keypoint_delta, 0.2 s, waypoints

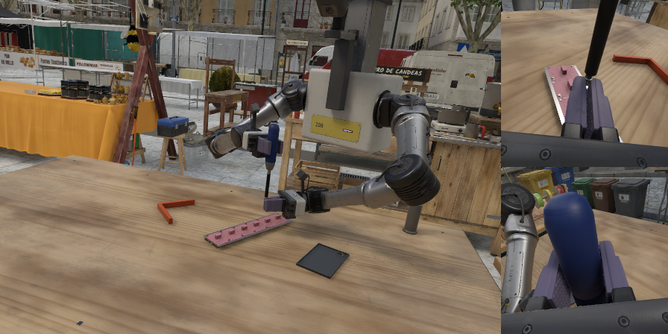R 86 225 993, 49 -1 -87, -87 -1 -49, 31. L 90 407 1002, -94 0 -33, -33 0 94, 3. Base. Camera 501, 2 28 96, 100 -9 0

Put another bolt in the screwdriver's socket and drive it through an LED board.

R500503499472500484526501515 L500500500499500504502500496 B500500500
